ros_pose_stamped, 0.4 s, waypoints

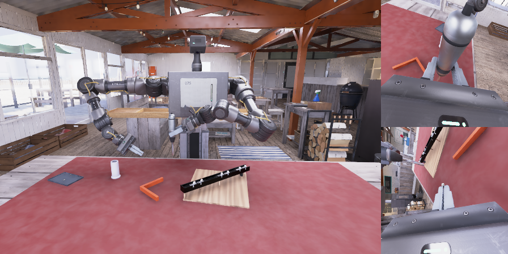R 255 -337 112, 30 83 -48, 41 -56 -72, 2. L 317 -167 239, -8 -88 -47, -100 9 0, 35. Base. Camera 1359 -188 527, -96 11 -24, 11 99 0
right_pose: {position: {x: 0.2549, y: -0.3373, z: 0.1122}, orientation: {x: -0.852, y: -0.113, z: -0.235, w: 0.453}}
right_gripper: {position: 0.0015}
left_pose: {position: {x: 0.3173, y: -0.1667, z: 0.2386}, orientation: {x: 0.581, y: -0.632, z: 0.345, w: 0.379}}
left_gripper: {position: 0.0354}
base: {forward: 0.0000, left: 0.0000, turn_left: 0.000}

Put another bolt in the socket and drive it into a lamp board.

right_pose: {position: {x: 0.2621, y: -0.2839, z: 0.0930}, orientation: {x: -0.758, y: -0.315, z: -0.387, w: 0.420}}
right_gripper: {position: 0.0000}
left_pose: {position: {x: 0.2939, y: -0.1851, z: 0.2417}, orientation: {x: 0.580, y: -0.632, z: 0.346, w: 0.380}}
left_gripper: {position: 0.0005}
base: {forward: 0.0001, left: 0.0000, turn_left: 0.000}
